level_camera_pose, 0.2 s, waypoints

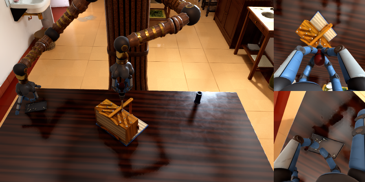R -757 1170 1207, -8 100 1, 97 8 -21, 10, tips 0 -15 163, 144 0 159, 0 15 163, -146 0 158. L -72 866 1008, -3 100 -1, 63 3 78, 28, tips 0 23 178, 22 0 177, 0 -24 178, -24 0 178. Base. Camera 1982, 1 66 75, 100 -2 0
R311792552492600501597508479010t500500500i500500500m500500500r500500500 L482717502497600499563503578028t500500500i500500500m500500500r500500500 B500500500

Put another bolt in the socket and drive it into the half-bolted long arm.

Ri502500498 L482718502497600499563503578013t503473483i462501473m499542469r538500473
